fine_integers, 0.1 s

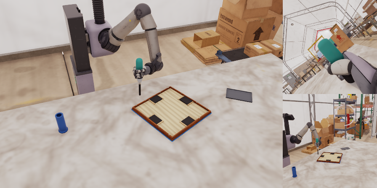R 115 -536 242, -36 -92 12, -92 38 9, 0, tips 31 50 88, 16 28 64, 5 26 63, -8 23 59. Base. Camera -233 -1495 914, 28 74 -61, 94 -35 0
11465,-53570,24170,9076,-12097,8962,0,3076,4953,8833,1636,2788,6427,475,2571,6317,-750,2259,5917,0,0,0

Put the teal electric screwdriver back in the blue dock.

6019,-54624,25135,8553,-12412,8286,0,2876,6044,8207,1633,3591,4167,478,3972,4723,-885,3463,4220,8,-6,0
